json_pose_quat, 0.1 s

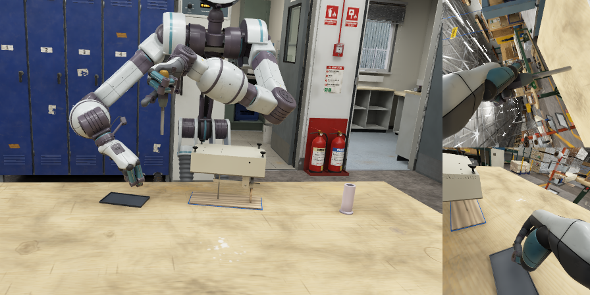R 669 -329 69, -19 27 -94, 86 52 -2, 0, tips 24 49 133, 28 65 135, 9 55 83. L 820 -217 403, 87 35 -35, -40 91 -10, 0, tips 85 -117 98, 31 -43 85, 7 -45 74. Base. Camera 1963 -282 532, -95 18 -24, 17 98 6
{"right": {"position": [0.669, -0.329, 0.069], "rotation": [0.152, -0.487, -0.857, -0.072], "gripper": 0.000, "thumb": [0.024, 0.049, 0.133], "index": [0.028, 0.065, 0.135], "middle": [0.009, 0.055, 0.083]}, "left": {"position": [0.820, -0.217, 0.403], "rotation": [0.564, -0.198, 0.798, 0.076], "gripper": 0.000, "thumb": [0.085, -0.117, 0.098], "index": [0.031, -0.043, 0.085], "middle": [0.007, -0.045, 0.074]}, "base": [0.000, 0.000, 0.000]}

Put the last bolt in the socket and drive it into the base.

{"right": {"position": [0.688, -0.314, 0.100], "rotation": [0.258, -0.517, -0.806, -0.128], "thumb": [0.024, 0.052, 0.131], "index": [0.029, 0.062, 0.134], "middle": [0.009, 0.054, 0.083]}, "left": {"position": [0.820, -0.218, 0.403], "rotation": [0.561, -0.199, 0.800, 0.076], "thumb": [0.084, -0.117, 0.099], "index": [0.031, -0.043, 0.080], "middle": [0.007, -0.048, 0.069]}}
